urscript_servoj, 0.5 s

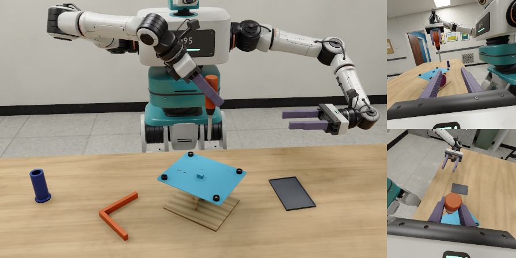R joints 115 24 -101 85 -40 62 134, 458 62 1085, -10 64 -77, 99 15 0, 37. L joints 54 78 -81 76 -1 93 -117, 382 315 962, 0 -100 2, -100 0 0, 60. Torso joints 320. Base. Camera 1355 -82 1503, -86 8 -50, 9 100 0
servoj([2.0097, 0.4236, -1.7555, 1.4915, -0.6967, 1.0829, 2.3452]) # right
rq_move(181) # right
servoj([0.9378, 1.3689, -1.4167, 1.3323, -0.0194, 1.6176, -2.0492]) # left
rq_move(135) # left
set_torso([0.320])
set_base([0.000, 0.000, 0.0000])

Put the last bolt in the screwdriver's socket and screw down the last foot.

servoj([1.9500, 0.6191, -1.7875, 1.4255, -0.7234, 1.1694, 2.2102]) # right
rq_move(200) # right
servoj([0.9368, 1.3678, -1.4164, 1.3238, -0.0200, 1.6277, -2.0501]) # left
set_base([0.000, 0.000, 0.0004])
